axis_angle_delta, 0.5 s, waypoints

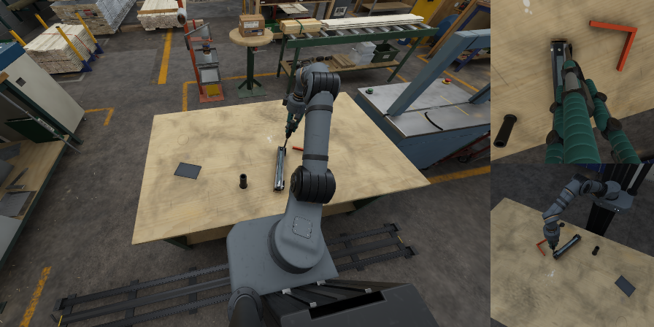R 641 -222 225, 1 -1 -100, 38 -92 1, 31. Base. Camera 11 156 885, 55 -10 -83, -18 -98 0

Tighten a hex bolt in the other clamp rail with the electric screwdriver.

position: 0.1 0.5 1.3; gripper: 0.0
